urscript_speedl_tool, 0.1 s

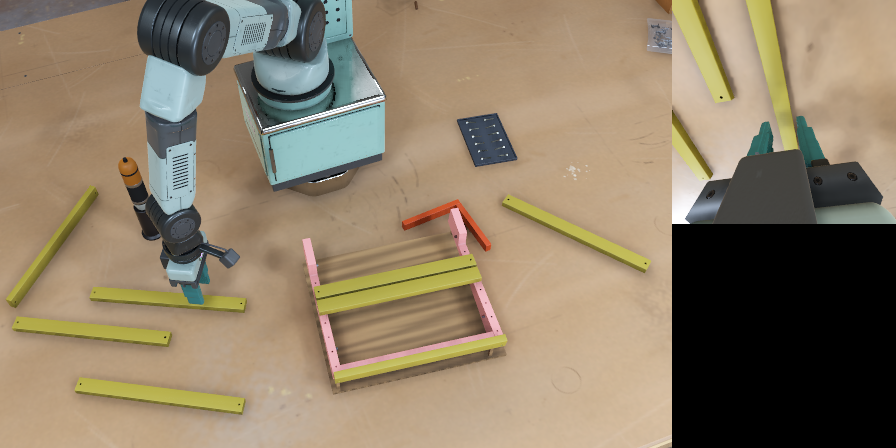R -317 1163 772, -1 100 0, 13 0 99, 36. Camera 1219, -4 78 62, 100 5 0

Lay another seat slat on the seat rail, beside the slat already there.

speedl(in_tool([0.000, 0.000, 0.050, 0.00, 0.00, 0.00]), a=5)
rq_move(158)
